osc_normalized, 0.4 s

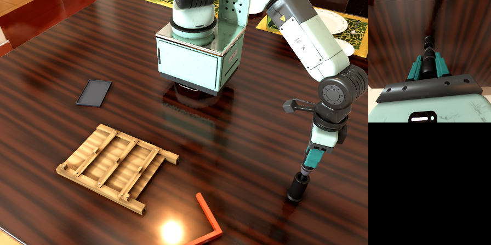R 321 483 180, 0 0 -100, -99 -16 0, 31. Camera 919 451 813, -61 -34 -71, -49 87 0

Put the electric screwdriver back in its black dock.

[0.004, -0.002, -0.131, 0.000, 0.000, 0.000, 1.00]
